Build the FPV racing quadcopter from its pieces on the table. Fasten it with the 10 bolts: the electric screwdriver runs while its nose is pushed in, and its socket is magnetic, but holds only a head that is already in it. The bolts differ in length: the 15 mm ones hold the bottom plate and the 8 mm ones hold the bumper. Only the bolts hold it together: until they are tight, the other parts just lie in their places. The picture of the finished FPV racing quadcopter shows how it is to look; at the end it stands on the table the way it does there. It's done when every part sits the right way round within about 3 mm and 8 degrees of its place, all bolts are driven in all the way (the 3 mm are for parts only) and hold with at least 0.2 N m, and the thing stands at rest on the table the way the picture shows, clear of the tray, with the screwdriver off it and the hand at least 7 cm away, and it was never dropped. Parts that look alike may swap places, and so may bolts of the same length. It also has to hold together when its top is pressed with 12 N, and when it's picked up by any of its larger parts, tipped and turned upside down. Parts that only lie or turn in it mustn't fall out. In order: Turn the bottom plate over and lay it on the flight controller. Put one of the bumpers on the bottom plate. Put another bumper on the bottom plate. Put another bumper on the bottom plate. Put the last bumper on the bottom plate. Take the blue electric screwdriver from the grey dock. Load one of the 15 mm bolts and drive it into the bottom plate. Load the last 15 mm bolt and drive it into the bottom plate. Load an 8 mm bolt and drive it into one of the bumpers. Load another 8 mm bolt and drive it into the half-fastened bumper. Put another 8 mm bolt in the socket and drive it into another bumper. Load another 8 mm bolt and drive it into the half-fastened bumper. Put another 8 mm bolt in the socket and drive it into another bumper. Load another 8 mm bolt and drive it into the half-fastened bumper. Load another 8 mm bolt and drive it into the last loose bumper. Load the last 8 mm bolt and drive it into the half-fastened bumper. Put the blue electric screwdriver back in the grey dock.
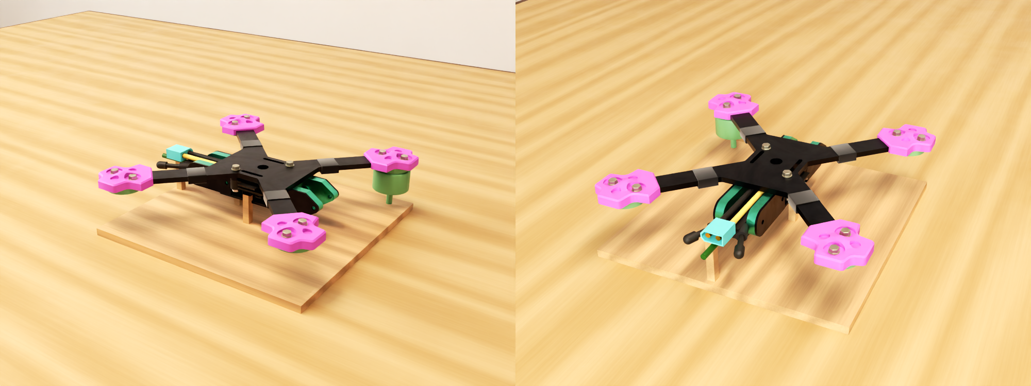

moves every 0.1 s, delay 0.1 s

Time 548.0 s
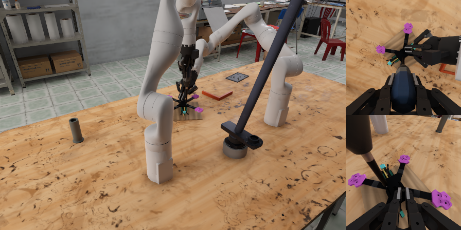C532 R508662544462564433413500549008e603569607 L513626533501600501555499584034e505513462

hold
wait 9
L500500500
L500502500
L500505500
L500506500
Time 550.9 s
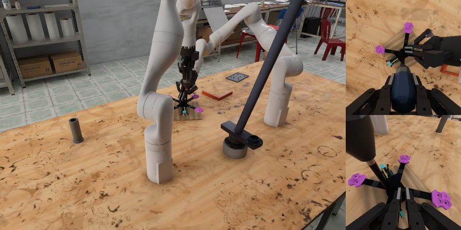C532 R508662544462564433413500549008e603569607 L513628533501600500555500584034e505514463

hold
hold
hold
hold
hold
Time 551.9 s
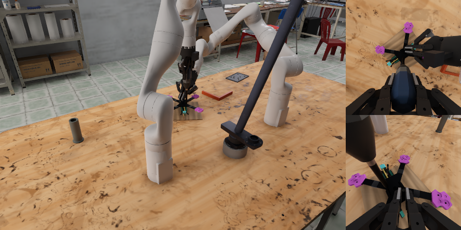C532 R508662544462564433413500549008e603569607 L513628533501600500555500584034e505514463

hold
L500504500
hold
L500504500
hold
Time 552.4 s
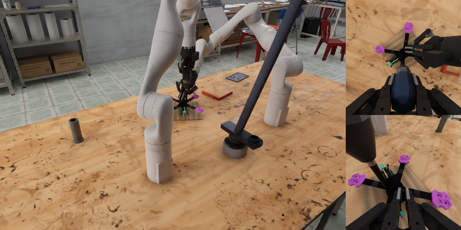C532 R508662544462564433413500549008e603569607 L513629533501600500555500584034e506514463

L500505500
hold
hold
L500505500
hold
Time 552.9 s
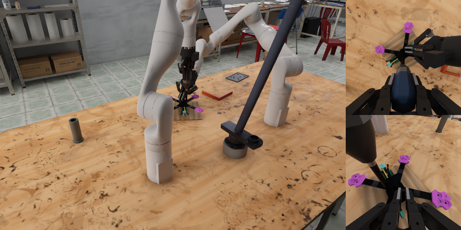C532 R508662544462564433413500549008e603569607 L513629533501600500555500584034e506514463

hold
hold
hold
L500505500
hold
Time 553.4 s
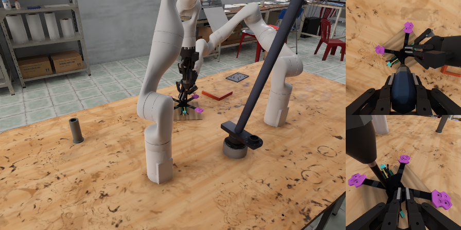C532 R508662544462564433413500549008e603569607 L513629533501600500555500584034e506514463

hold
L500505500
hold
L500505500
hold
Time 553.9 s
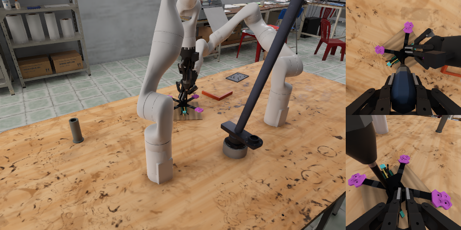C532 R508662544462564433413500549008e603569607 L513629533501600500555500584034e506514463

L500506500
hold
hold
hold
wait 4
Le471498507
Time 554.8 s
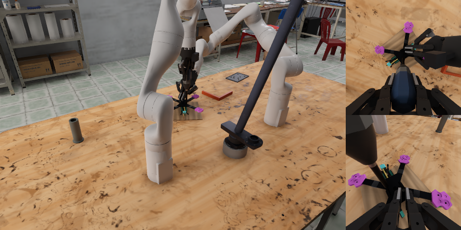C532 R508662544462564433413500549008e603569607 L513630533501600500555500584034e506514464

hold
hold
hold
hold
hold
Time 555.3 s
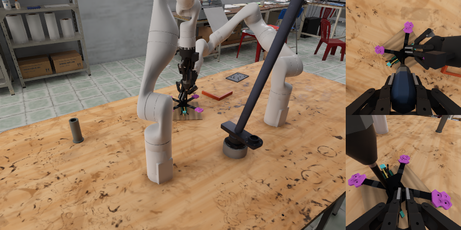C532 R508662544462564433413500549008e603569607 L513630533501600500555500584034e498514465

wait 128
L499504500
L499503500
L500502500
L500500500
L500498500
L500495499
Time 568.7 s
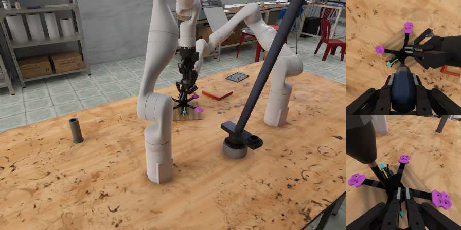C532 R508662544462564433413500549008e603569607 L513629533501600500555500584034e498513465

L500491499
R501501500 L500486500
R501498501 L500484501
R504495504501501499500 L499486501
R507492508501502498500 L499486501
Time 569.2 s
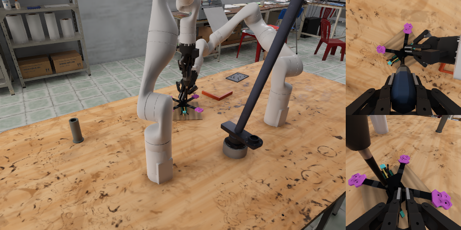C532 R508662544462564433413500549008e603569607 L513624533501600500555499584034e498512463

R512490513500503496500 L499490500
R517490519500505493500 L500493500
R522491528501507491500 L501496500
R528493533502509489500
R532496538502511487500
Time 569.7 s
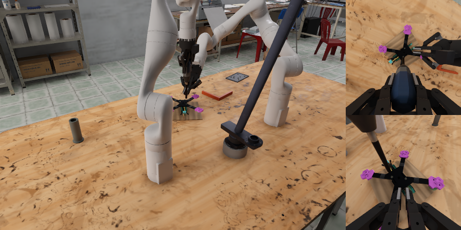C532 R515658553464568437417507556008e610559603 L513620533501600501555499584034e497512461

R535498539502511486500
R536499540502512485500
R536499539502513486500
R537499540503513486500
R537500540503513487500
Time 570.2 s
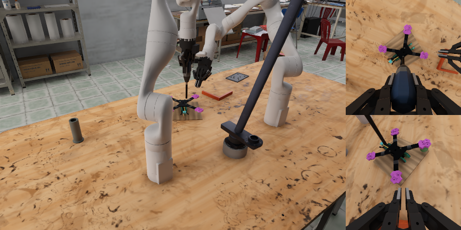C532 R533656574469579447436523573008e618546596 L513620533501600501555499584034e497512461

R536499540504514487500
R537500540504515487500
R536499539504515488500
R538501538504515488500
R537501538505515489500
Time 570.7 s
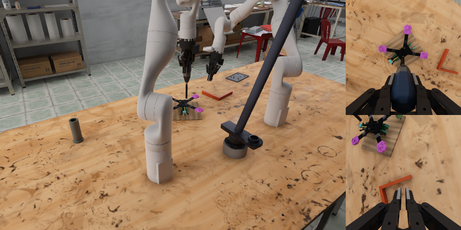C532 R553656595476588460464530588008e622538589 L513620533501600501555499584034e497512461

R538501539505515489500
R538501540505515490500
R535501539505515490500
R534500539506516491500
R534500538506516491500
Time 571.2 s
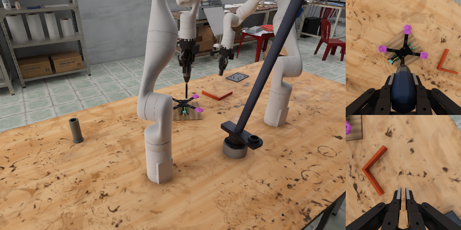C532 R573656616484595474496526596008e624534586 L513620533501600501555499584034e497512461

R535502539506516492500
R532505537506515493500
R533509536506515493500
R533510536507516493500
R532513534507515494500
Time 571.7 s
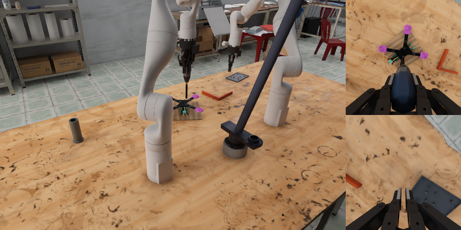C532 R590658637492599487527514595008e624535587 L513620533501600501555499584034e497512461

R528517529506513495500
R522518523505511496500
R517516518505508497500
R511514512504505498500
R506512507502503498500
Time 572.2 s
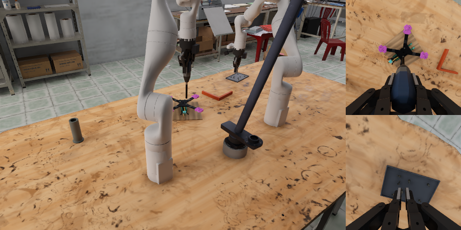C532 R604666651498600498549502587008e623540591 L513620533501600501555499584034e497512461

R502509503
R500506501
hold
hold
hold
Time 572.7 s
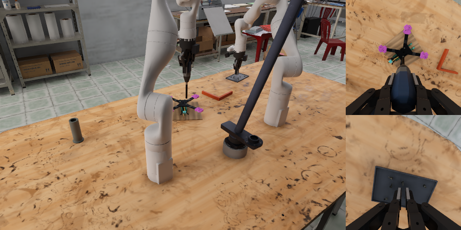C532 R606671653500600500551500586008e622543593 L513620533501600501555499584034e497512461

hold
hold
R500500500
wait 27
R500501500
R500503500
R500505499
R500507499
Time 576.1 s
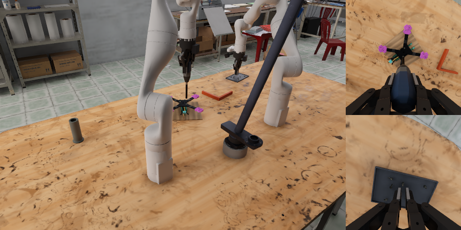C532 R606671653500600500551500586008e622543593 L513620533501600501555499584034e497512461

R500508500
R500507499
R500505499
R499502500
R499502500
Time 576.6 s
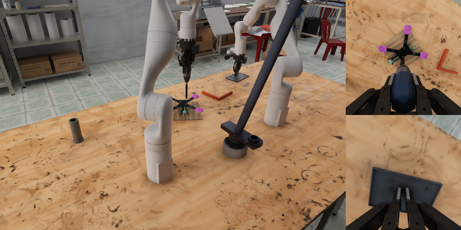C532 R606674653500600500551500586008e622544595 L513620533501600501555499584034e497512461

hold
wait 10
R501500501
hold
hold
R501500500
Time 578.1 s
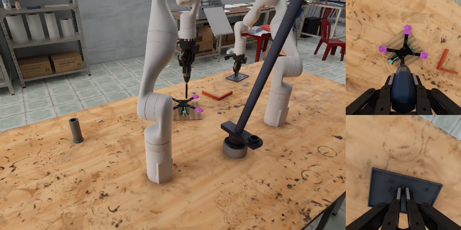C532 R606675653500600500551500586008e622545595 L513620533501600501555499584034e497512461

hold
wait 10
R500500500500499501495
hold
R500501500500500500492
hold
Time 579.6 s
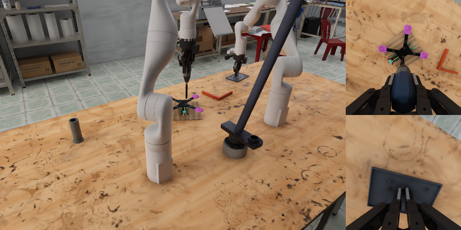C532 R606675653499600500551500586002e623545595 L513620533501600501555499584034e497512461

hold
hold
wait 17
R501499499
R501497499
R500492500
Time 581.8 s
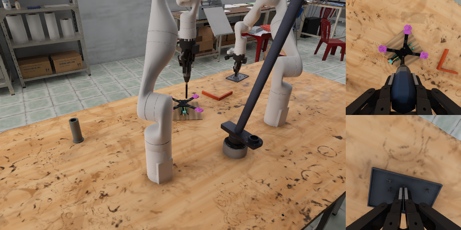C532 R606675653500600500551500586002e623544595 L513620533501600501555499584034e497512461

R498487500500499501500
R494483495499496502500 L500497500501500499500
R491481488497494502500 L501495501503501497500
R487480481496491504500 L501492502505502495500
R483481475495488506500 L502489502507502494500
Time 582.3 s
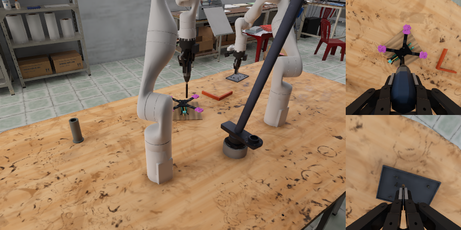C532 R604668650498600498546502589002e624540592 L513619534502600502555497583034e496511460

R479485469494486507500 L503485503510503491500
R472489464493483509500 L505481504513504489500
R471494461492481510500 L504480504514504488500
R472496461493481511500 L505480503513503488500
R471498461494482512500 L503483503511503490500
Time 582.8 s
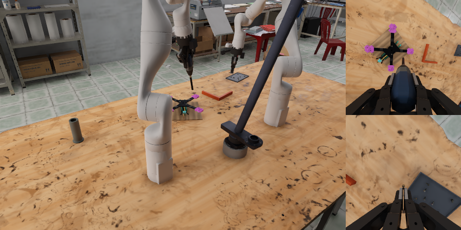C532 R592661633486598485518517597002e629536587 L516612535519596520558472577034e489506447

R468500459494482513500 L503486503509502493500
R467500458494481514500 L502490502506502495500
R467501456495481514500 L501493501504501496500
R469501457496482515500
R470500459496483515500 L501498500501500499500
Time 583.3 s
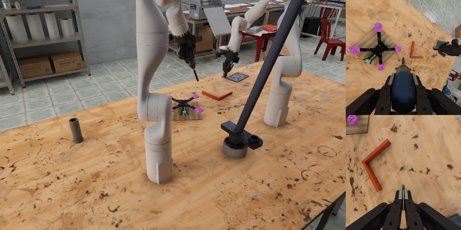C532 R575660611472591469479526594002e636538588 L517606537532589533556454569034e485504438

R471499461496483515500
R468498460497483516500
R468499460498484517500
R470499462499486517500
R472500464499487516500
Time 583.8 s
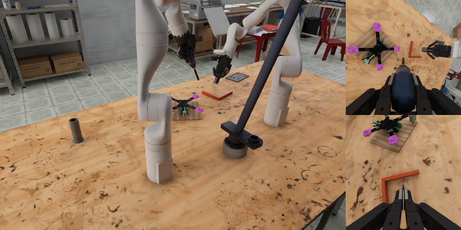C532 R559660589461579453444520581002e641546594 L517606537533588534555453569034e484504438

R474502465499487516500
R479503470499489514500
R484503476499492512500
R489501483500495508500
R493501488500496505500
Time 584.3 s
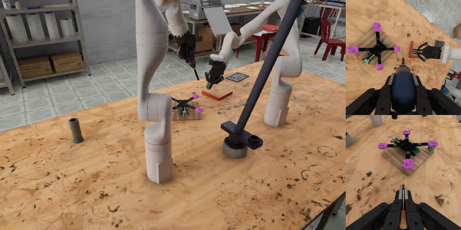C532 R546660572452567443425504566002e645559601 L517606537533588534555453569034e484504438

R496500494500498503500
hold
hold
hold
R500501500
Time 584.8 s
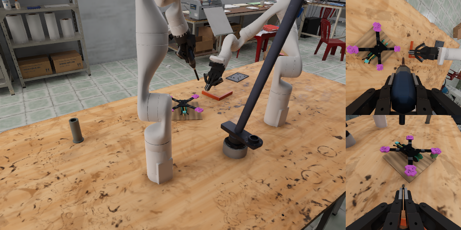C532 R545660569451564441423500563002e645562602 L517606537533588534555453569034e484504438

hold
hold
hold
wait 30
R500500500500499501500 L501500501501501500500
R500499500501499501500 L502501502501502501500
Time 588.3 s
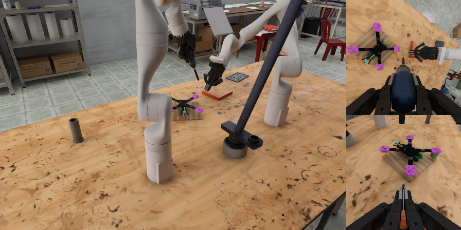C532 R545661569451564441423500563002e645562603 L517606537533588534556453569034e484504438

R500499501502499502500 L505504505502505503500
R500499501503498503500 L509506509503509505500
R499500501503497505500 L513510513503511506500
R498500501505496506500 L515512517504514507500
R499501502506496508500 L517515518505515508500
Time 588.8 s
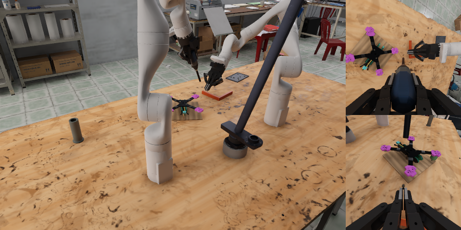C532 R544661569450564442420492560002e647564603 L521610542530589533568455558034e486505443

R499500503507495509500 L517517518506516508500
R499499502507495509500 L516518516505514507500
R498499501507495508500 L513515513503510506500
R499499502506496507500 L511512510502507504500
R499499502505497505500 L507510507502504502500
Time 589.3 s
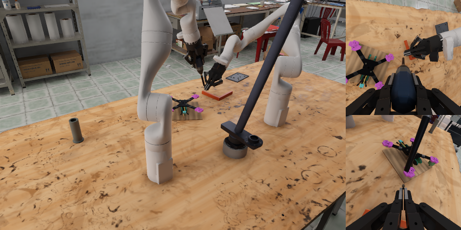C532 R544660570445563445418473551002e653568603 L530619550526591532585463536034e490509456

R499500501503498503500 L504508504
R500500500502499503500 L502504502
R500500500501499502500 L500502501
hold
hold
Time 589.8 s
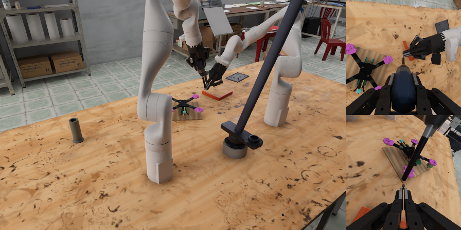C532 R543660570443562446418466547002e656570603 L531622552526591532587463534034e491510460

L500499500
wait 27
R500500499
R500499498
R500498496
R500496496
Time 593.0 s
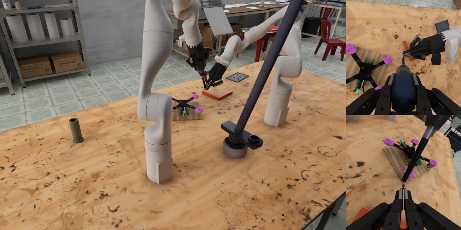C532 R543660570443562446418466547002e655570603 L531622552526591532587463534034e491510460

R500496496
R499496498
hold
R499498500
R499499500
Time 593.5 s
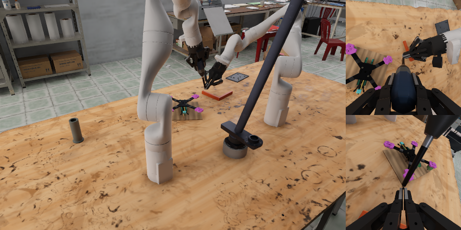C532 R543658568443562446418466547002e655568602 L531622552526591533587463534034e491510460

R499499501
R499499500498502497500
R499500500496504495500
R500500499494504493500
R501500499493505492500
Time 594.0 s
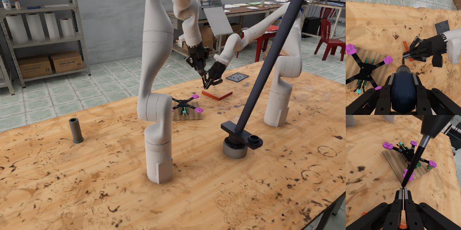C532 R543658568444563446418470550002e653566602 L531622552526591533587463534034e491510460

R501499499492505491500
R501499499492506490500
R500499499493505491500
R500500499494505492500
R501500499495504494500
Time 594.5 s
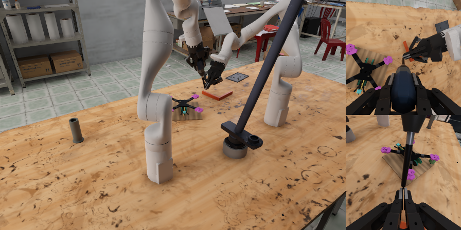C532 R543658568450564442420492560002e647562602 L531622552526591533587463534034e491510460

R501500499497502497500
R501499499499501499500
hold
hold
hold
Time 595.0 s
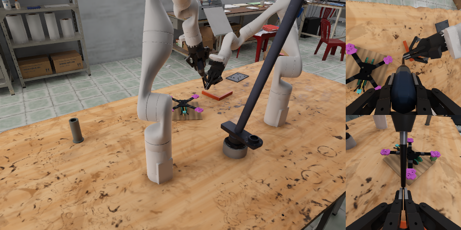C532 R544658567451564441423499563002e645560602 L531622552526591533587463534034e491510460

R500500500
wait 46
R500500499500500500514
R500500499500500500503
R500500500
R501499501
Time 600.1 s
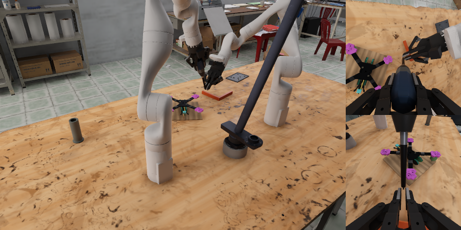C532 R544658567451564441423499563020e645561602 L531622552526591532587463534034e491510460

R501499502 L498497500
R501497502 L494496500499500501500
R500496502 L489495502498500502500
R497496500 L481496503495501503500
R493496497 L473498504493500505500
